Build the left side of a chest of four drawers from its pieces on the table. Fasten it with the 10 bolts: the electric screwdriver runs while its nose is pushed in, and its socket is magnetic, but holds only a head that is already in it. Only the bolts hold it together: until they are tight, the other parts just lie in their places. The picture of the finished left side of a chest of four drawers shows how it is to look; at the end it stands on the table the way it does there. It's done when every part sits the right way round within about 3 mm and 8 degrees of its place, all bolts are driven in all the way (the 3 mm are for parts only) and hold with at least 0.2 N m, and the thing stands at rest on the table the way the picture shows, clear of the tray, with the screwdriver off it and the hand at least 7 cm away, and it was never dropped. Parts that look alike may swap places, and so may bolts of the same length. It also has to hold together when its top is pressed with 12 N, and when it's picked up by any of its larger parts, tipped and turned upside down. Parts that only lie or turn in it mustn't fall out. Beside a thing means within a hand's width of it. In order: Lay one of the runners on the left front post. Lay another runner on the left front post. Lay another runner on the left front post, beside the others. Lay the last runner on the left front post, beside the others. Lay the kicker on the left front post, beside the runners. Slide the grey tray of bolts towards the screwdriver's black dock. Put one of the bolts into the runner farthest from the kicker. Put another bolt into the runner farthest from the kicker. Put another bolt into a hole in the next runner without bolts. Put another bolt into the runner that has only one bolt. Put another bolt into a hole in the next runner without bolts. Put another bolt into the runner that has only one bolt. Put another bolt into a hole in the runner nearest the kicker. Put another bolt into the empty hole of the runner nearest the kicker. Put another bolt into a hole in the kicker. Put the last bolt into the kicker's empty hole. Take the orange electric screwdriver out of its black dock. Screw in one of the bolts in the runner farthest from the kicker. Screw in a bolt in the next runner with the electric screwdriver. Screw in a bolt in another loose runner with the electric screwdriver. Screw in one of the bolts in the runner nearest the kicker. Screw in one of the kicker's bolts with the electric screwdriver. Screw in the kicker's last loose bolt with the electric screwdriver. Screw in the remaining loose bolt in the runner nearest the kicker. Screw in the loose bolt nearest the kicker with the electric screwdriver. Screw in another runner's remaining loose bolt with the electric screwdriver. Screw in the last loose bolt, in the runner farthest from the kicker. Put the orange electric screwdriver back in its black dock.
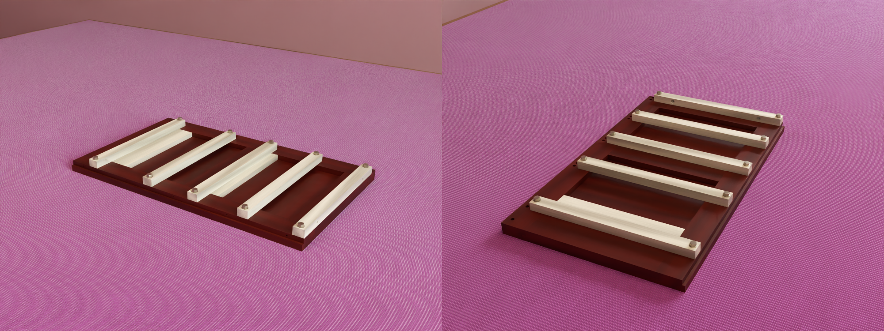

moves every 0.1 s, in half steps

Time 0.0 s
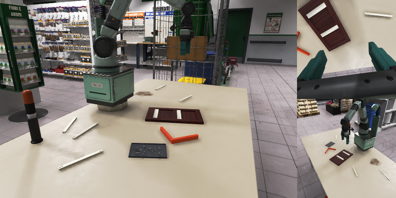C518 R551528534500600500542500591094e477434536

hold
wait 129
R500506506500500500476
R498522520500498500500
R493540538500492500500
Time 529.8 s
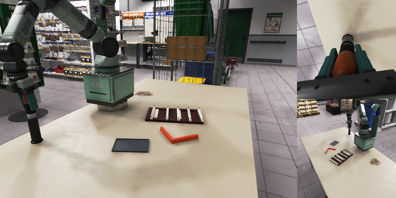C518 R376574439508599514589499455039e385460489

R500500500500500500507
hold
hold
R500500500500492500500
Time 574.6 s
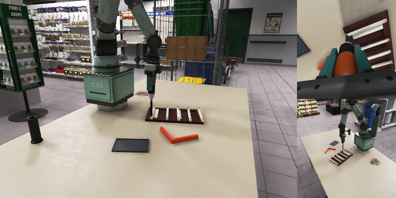C518 R502567490495600502531500595036e460441493

R499502498
hold
R500502500
R500502500
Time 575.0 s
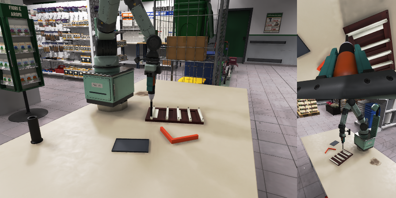C518 R502568490495600502531500595036e460441492

R500502500
hold
hold
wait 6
Re522490531
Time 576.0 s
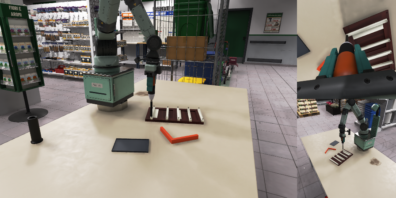C518 R502568490495600502531500595036e460441492

hold
hold
R499500498
hold
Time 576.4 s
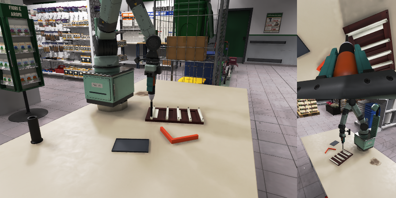C518 R502568490495600502531499595036e463440496

R500502500
R500504500
hold
R499504498
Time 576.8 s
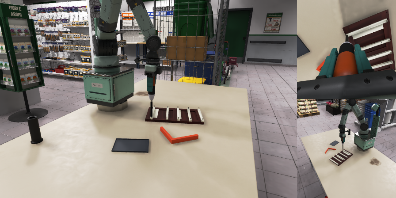C518 R502569490495600502531499595036e463440496

R500504500
R500504500
R500504500
R499506498
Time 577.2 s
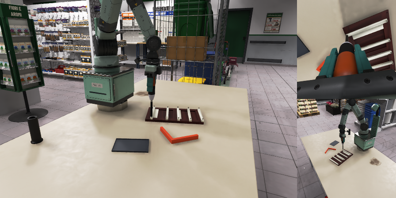C518 R502569490495600502531500595036e464440496

hold
hold
hold
R500504500
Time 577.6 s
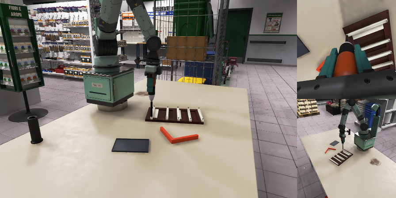C518 R502569490495600502531499595036e464440495

hold
hold
R499506498
hold
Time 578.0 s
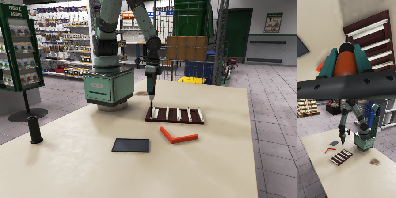C518 R502569490495600502531500595036e464441495

hold
hold
hold
hold
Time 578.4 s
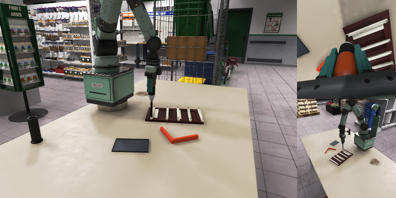C518 R502569490495600502531499595036e464441495

hold
R500506500
hold
hold
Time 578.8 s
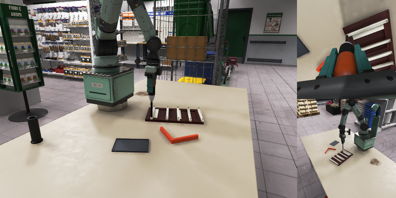C518 R502570490495600502531500595036e464441495

hold
hold
hold
hold
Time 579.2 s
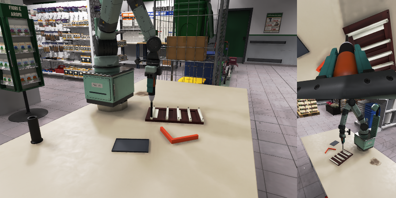C518 R502570490495600502531500595036e464441495

R499506498
hold
hold
hold
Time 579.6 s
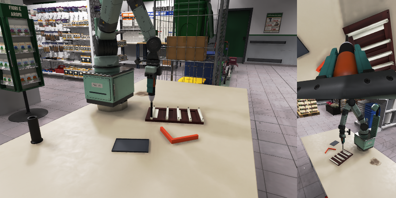C518 R502570490495600502531499595036e464441495

hold
hold
hold
hold
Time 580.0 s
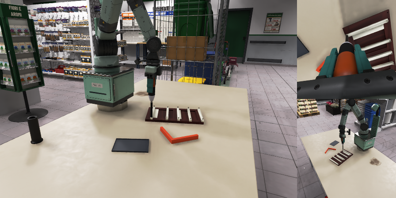C518 R502570490495600502531499595036e464441495

hold
R499506498
hold
hold
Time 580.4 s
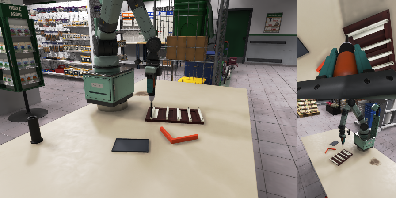C518 R502570490495600502531499595036e465441495

hold
hold
hold
hold
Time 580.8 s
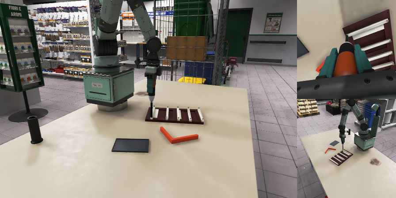C518 R502570490495600502531499595036e465441495

hold
R500506500
hold
hold
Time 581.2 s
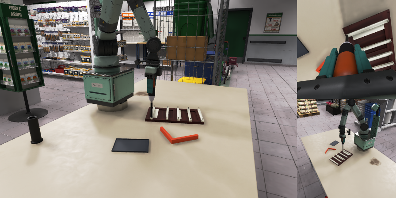C518 R502571490495600502531500595036e465441495

hold
hold
hold
hold
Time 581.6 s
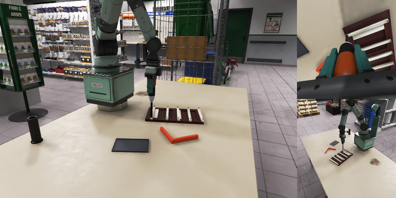C518 R502571490495600502531500595036e465441495

hold
R499506498
hold
hold
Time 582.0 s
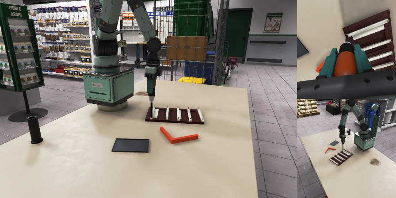C518 R502571490495600502531499595036e465441495

hold
hold
hold
hold
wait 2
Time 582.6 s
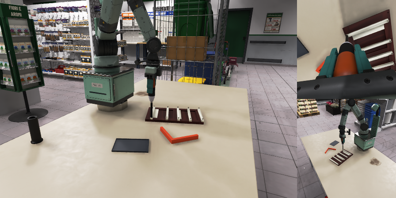C518 R502571490495600502531499595036e465441495

Re565484584
hold
hold
R510502499500500506500
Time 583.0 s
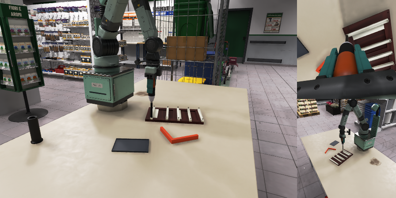C518 R502571490494600503531499595036e472439505

R524498497501500516500
R539496496503500528500
R547502496504500532500
R549506495505500534500
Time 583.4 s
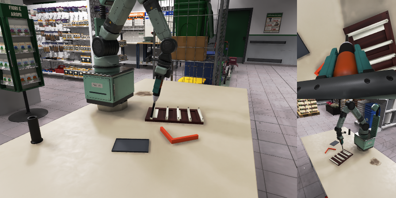C518 R510570489472596505530504595036e482445505

R549508495505500534500
R541508495505500528500
R528502497504500520500
R510488499500500500500
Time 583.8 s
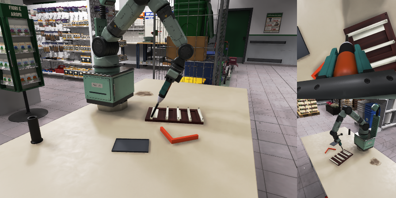C518 R517572488456589508529506595036e495456502

R497470503498500480500
R496460501495500466500
R510462497494500462500
R519474494494500462500
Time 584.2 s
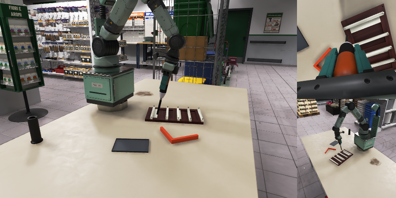C518 R518565488478597504530503595036e484446505

R523486495494500462500
R524494497497500470500
R524500497
R520500498
